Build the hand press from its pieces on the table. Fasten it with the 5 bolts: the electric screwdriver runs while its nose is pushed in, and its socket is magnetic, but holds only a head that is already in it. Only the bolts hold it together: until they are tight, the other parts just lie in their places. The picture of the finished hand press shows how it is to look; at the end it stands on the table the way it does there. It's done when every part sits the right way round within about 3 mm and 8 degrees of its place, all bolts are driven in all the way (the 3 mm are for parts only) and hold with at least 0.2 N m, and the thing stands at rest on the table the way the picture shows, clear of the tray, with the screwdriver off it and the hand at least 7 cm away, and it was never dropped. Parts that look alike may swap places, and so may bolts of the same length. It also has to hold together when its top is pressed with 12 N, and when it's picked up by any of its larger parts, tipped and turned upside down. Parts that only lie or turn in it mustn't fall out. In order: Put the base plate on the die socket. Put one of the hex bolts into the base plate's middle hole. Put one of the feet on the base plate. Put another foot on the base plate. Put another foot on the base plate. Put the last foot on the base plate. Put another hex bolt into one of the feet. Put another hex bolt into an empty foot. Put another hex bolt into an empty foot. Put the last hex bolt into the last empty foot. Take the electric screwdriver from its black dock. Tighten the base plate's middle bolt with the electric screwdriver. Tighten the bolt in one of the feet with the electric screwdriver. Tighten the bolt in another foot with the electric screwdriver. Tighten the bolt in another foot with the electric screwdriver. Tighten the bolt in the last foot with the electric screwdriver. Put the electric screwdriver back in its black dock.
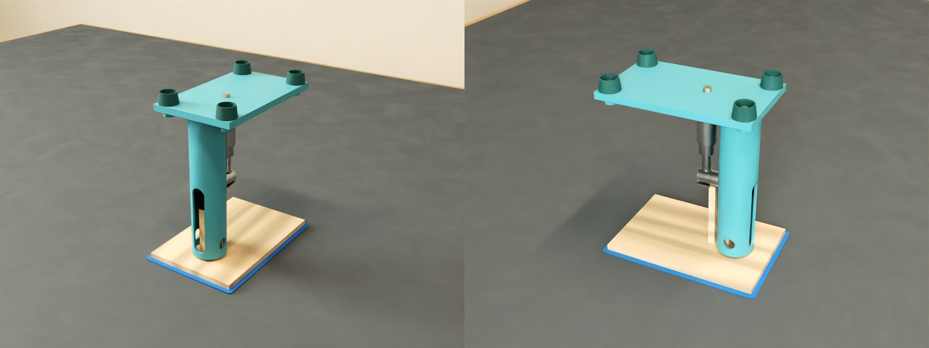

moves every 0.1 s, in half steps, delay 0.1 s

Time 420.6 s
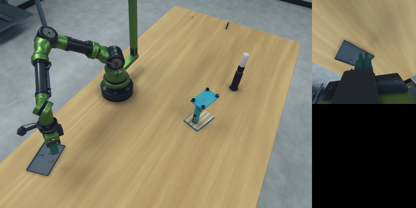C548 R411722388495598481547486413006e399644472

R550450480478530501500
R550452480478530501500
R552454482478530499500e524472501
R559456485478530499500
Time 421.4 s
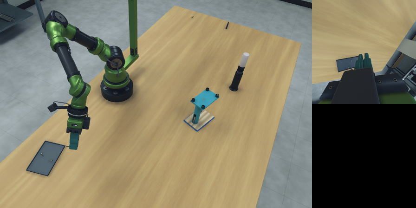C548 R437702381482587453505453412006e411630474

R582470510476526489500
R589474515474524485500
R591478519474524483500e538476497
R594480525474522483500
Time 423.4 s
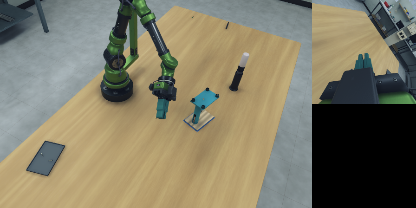C548 R518690411487543411431431477006e483613500

R583500554482506472500
R582500561482502470500e542520527
R583500567484500470500
R579502569486500469500e533518520
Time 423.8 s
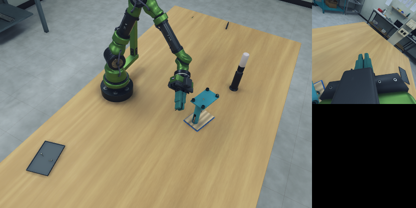C548 R536690424492533406417446488006e493618506

R575502573490496467500e526516513
R572502576492494465500e521512510
R570502580492492465500
R566502581492492465500e522516515
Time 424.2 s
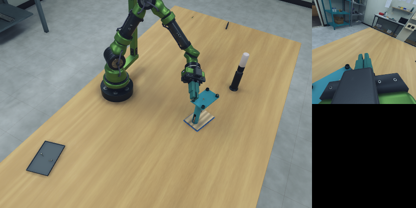C548 R552691440502527404406468489006e498621509

R564500583492490465500
R560500583492490467500e524520517
R553508574494490470500
R536526550495494478500
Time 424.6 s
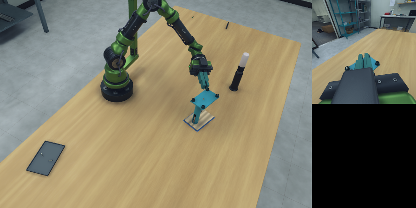C548 R566691458515519403402492483006e503625513

R522536530497496488500e533528510
R510534515
R500522504e515510492
R500510500
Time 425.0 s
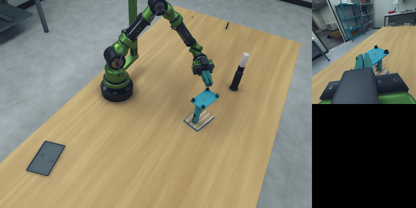C548 R570698464519516403402500481006e508630514

hold
hold
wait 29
R500502500500500502500
R500502500501500508500
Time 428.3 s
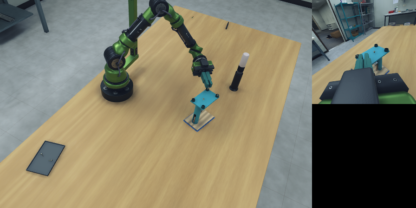C548 R570698464519516403402499481006e509630514

R500502498501500510500
hold
R500502500
hold
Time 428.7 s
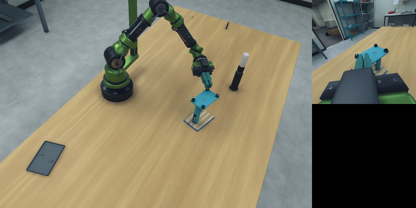C548 R570699464518517403402495481006e509630514

hold
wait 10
R500498502498500500500
R502498502496500500500
hold
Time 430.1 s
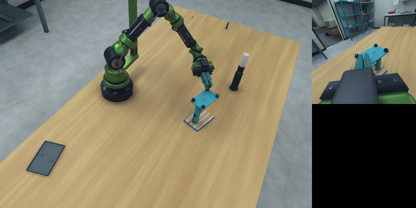C548 R570699464518516403402495481006e509631514

R500500500
hold
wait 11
R498500500500500496500
R496500500499500492500
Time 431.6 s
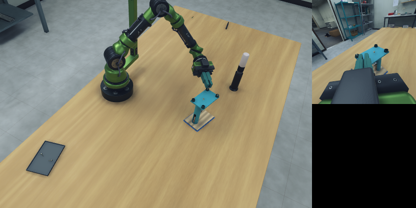C548 R570699464518515403402495481006e509631514

hold
R500500500500500498500
R500500500500500498500
hold
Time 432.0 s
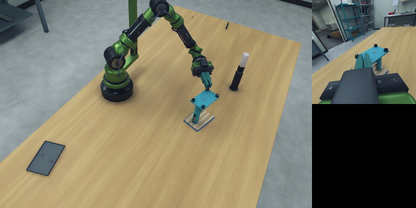C548 R570699464519514403402498481006e509631515

hold
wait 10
R500504500
R500508500
R500508500
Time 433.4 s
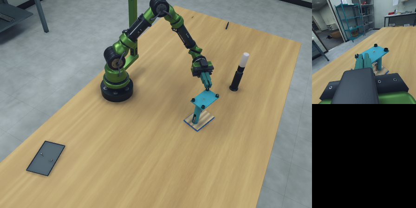C548 R570699464519514403402499481006e509631515

hold
hold
hold
hold
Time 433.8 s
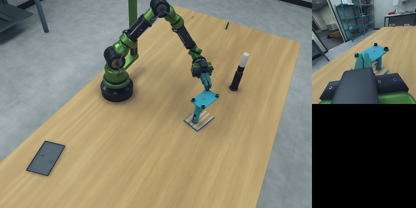C548 R570700464519514403402498481006e510631515

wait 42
R500500500500500500515
R500500500500500500508
hold
hold
